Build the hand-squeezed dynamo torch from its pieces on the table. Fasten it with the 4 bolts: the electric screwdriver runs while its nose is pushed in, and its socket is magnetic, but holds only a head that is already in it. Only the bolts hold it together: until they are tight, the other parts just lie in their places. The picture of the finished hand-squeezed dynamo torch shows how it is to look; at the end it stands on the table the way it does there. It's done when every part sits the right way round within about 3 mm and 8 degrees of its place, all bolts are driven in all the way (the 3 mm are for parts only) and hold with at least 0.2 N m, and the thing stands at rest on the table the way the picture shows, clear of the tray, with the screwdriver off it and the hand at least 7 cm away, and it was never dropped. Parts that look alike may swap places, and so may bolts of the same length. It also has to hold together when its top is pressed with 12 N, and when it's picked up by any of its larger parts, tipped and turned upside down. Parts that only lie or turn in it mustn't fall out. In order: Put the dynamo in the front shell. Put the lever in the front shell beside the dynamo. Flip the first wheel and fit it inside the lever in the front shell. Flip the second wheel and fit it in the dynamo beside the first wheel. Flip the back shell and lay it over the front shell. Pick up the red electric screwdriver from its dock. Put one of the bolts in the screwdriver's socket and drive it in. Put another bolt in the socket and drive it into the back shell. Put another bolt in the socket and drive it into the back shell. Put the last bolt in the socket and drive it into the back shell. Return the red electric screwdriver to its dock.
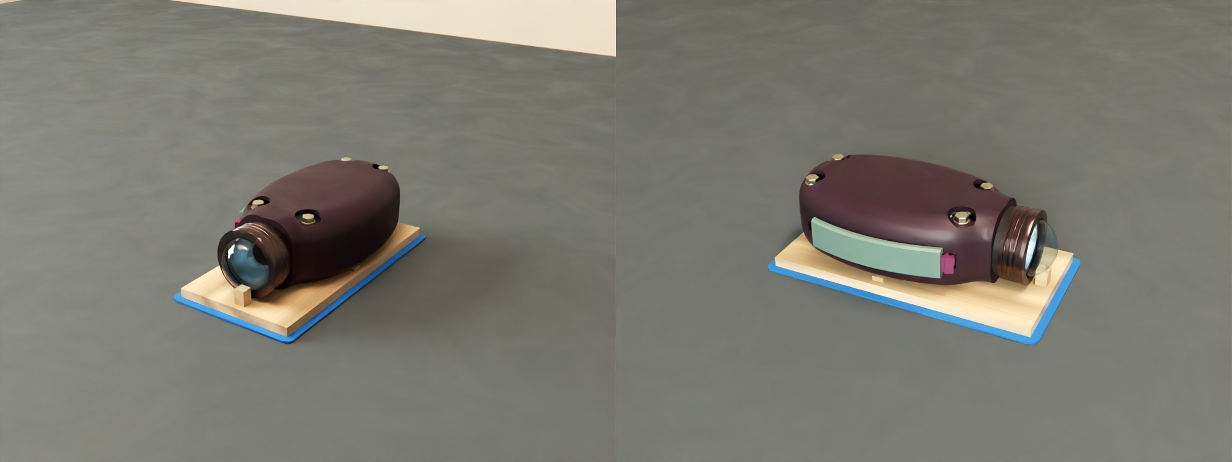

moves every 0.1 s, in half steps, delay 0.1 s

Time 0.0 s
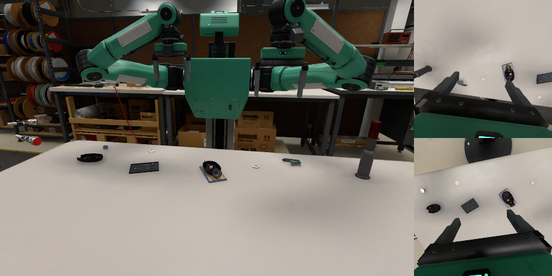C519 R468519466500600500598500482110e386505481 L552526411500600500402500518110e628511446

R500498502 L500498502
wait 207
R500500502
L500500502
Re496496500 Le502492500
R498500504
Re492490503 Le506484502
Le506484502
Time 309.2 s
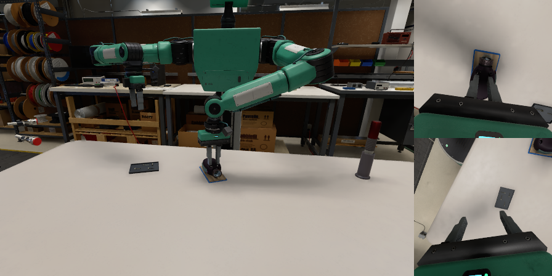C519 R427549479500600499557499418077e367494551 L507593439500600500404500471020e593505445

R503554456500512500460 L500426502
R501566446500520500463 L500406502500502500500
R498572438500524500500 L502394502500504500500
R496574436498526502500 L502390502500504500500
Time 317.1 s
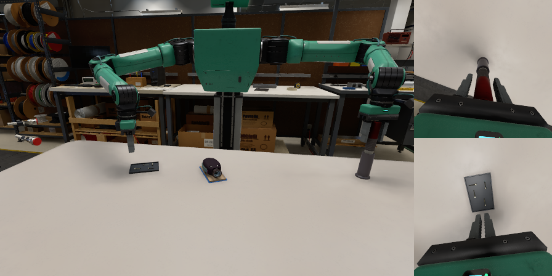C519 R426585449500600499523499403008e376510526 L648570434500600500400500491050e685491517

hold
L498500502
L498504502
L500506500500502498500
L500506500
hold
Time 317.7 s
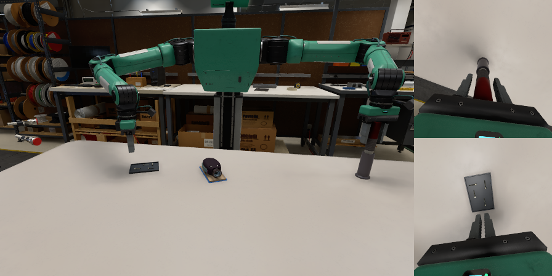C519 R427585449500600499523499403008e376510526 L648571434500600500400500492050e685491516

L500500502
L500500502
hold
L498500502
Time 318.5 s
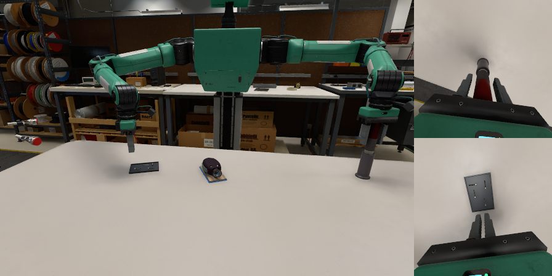C519 R426585450500600499523499403008e376510526 L648572434500600500400500492050e685491516

L500498502
hold
hold
hold
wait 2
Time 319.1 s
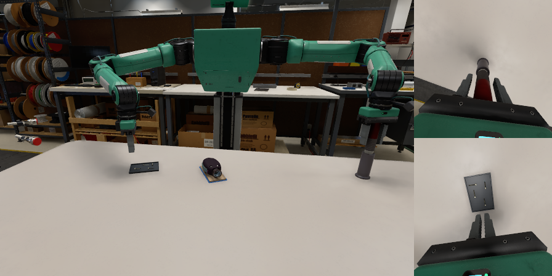C519 R427585449500600499523499403008e376510526 L648572434501600500400500492050e685491516

hold
L500498502500500500460
L500498502500500500460
L498498502500500500460
L498498502
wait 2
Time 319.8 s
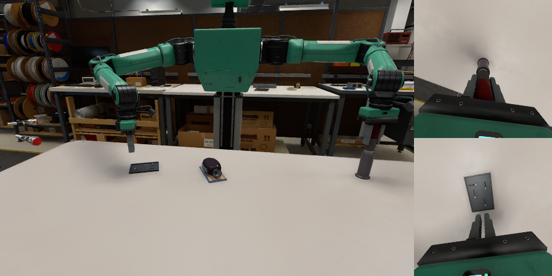C519 R427585449500600499523499403008e376510526 L648572434501600500400501492030e685491516

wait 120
R500498502500502500500
R502500502500512500500
R504502502500524500500
R504504502500540500500
R506504504500552500500
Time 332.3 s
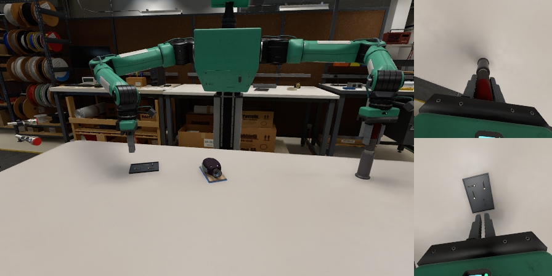C519 R427585449500600500515500401008e376510525 L648572434501600500400501492030e685491516

R508504503500562500500
R508504503500570500500
R508504503500574500500
R508506503500572500500
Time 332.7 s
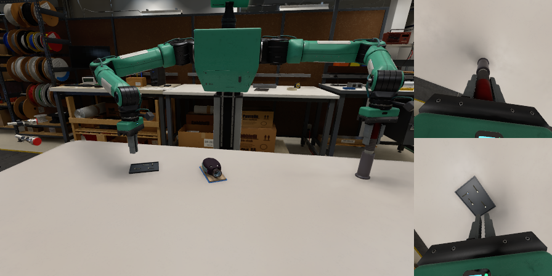C519 R429587450500600500470500405008e377512525 L648572434501600500400501492030e685491516

R508506503498572500500
R508506501498574500500
R510506501500576500500e505508492
R510506501500574500500
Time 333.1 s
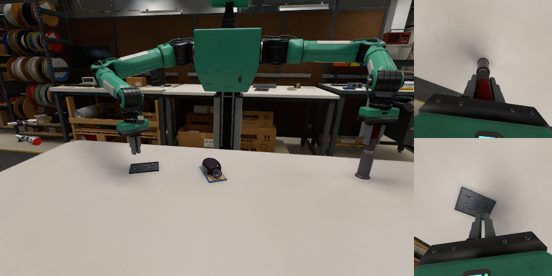C519 R430588450500600499430499428008e378515525 L648572434501600500400501492030e685491516

R508506501500574500500
R506506504500574500500
R508506501500574500500
R510506501500574500500
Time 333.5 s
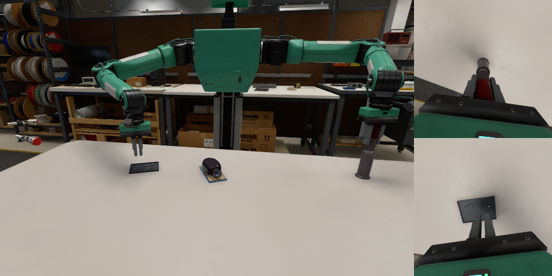C519 R433590450500600500402500482008e379517524 L648572434501600500400501492030e685492516

R510504501500572500500
R510504501500574500500
R510506503500574500500
R508506503500574500500e506510496
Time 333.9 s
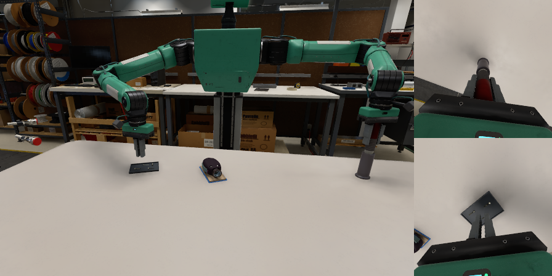C519 R435591450500600500407500536008e380521524 L648572434501600500400501492030e685492516

R508506503500572500500
R508506501500568500500
R506506504500562500500
R506504504500554500500
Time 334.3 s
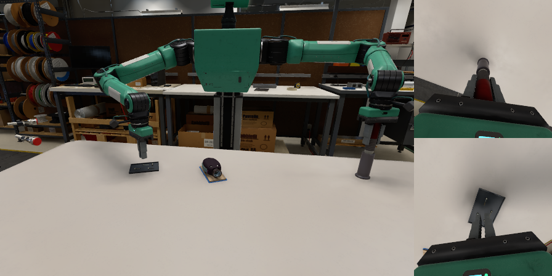C519 R437592450500600500437500578008e381523523 L648572434501600500400501492030e685492516

R504504504500546500500
R502502502500538500500
R502500502500528500500
R502500502500520500500
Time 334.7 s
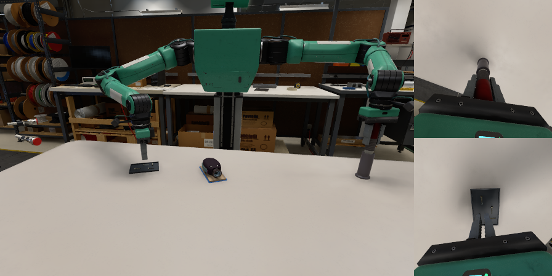C519 R438593450500600500468500595008e382526524 L648572434501600500400501492030e685492516

hold
R500500502
hold
hold
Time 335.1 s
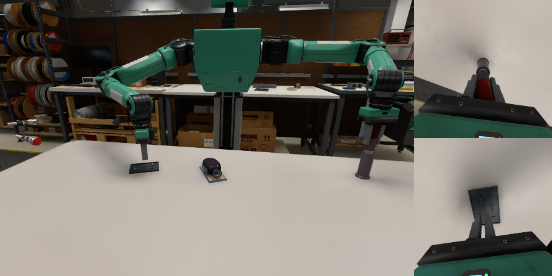C519 R439594450500600500477500597008e383526524 L648572434501600500400501492030e685492516

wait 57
R494502500
R488508499
R480514497
R476520496498500500500
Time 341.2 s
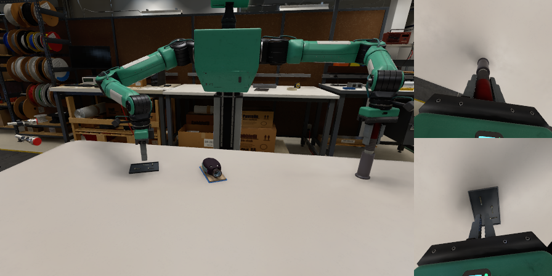C519 R438594450500600500476500597008e383526524 L648572434501600500400501492030e685492516

R476522496
R480524497
R486522499
R492518501
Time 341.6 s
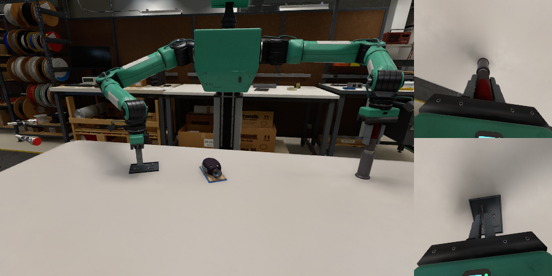C519 R433599449500600500476500597008e382527525 L648572434501600500400501492030e685492516

R498510502
hold
hold
R498498500
